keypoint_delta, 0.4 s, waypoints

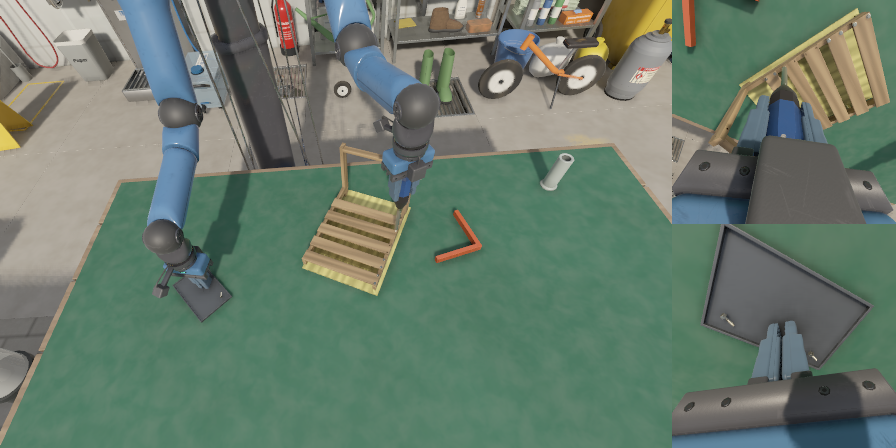R -407 785 381, 0 100 0, -99 0 13, 6. L 115 577 496, -1 100 1, -91 0 -41, 34. Base. Camera 802, -5 81 58, 100 6 0

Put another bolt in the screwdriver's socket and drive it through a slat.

R500500474505500500496500502 L500501500510500503492500495 B500500500
